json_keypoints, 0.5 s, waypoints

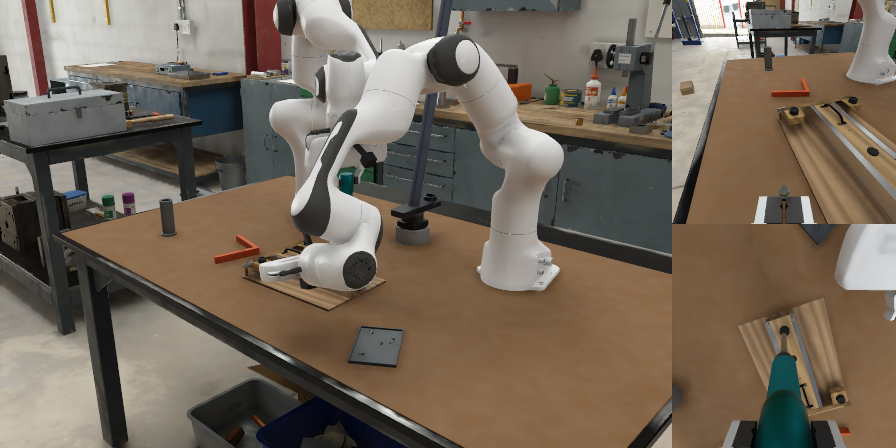R 394 112 284, 0 0 -100, 97 -26 0, 35. L 571 122 137, -25 -93 -28, -97 26 0, 2. Camera 1456 1135 686, -67 -67 -33, -70 71 -1
{"right": {"points": [394.1, 111.8, 404.4, 367.9, 119.1, 284.4, 420.6, 104.9, 284.4]}, "left": {"points": [601.6, 233.2, 170.5, 560.8, 124.9, 137.0, 581.9, 119.1, 136.9]}}

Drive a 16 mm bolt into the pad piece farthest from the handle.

{"right": {"points": [394.0, 112.1, 405.5, 384.4, 114.9, 285.5, 403.9, 109.6, 285.5]}, "left": {"points": [601.1, 231.3, 170.2, 561.4, 122.7, 136.6, 580.7, 117.5, 136.6]}}
